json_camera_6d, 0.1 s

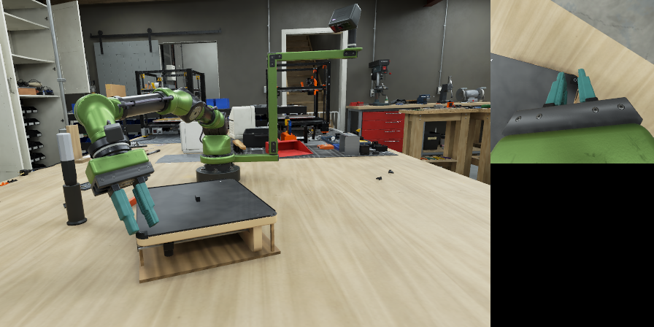R -174 99 513, 44 88 -16, -72 25 -65, 25. Camera 301, -3 -98 -20
{"arm": {"position": [-0.174, 0.099, 0.513], "rotation": [0.531, -0.403, -0.745, -0.721, 0.246, -0.647], "gripper": 0.025}}

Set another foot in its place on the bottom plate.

{"arm": {"position": [-0.168, 0.083, 0.516], "rotation": [0.559, -0.409, -0.721, -0.691, 0.251, -0.678], "gripper": 0.025}}
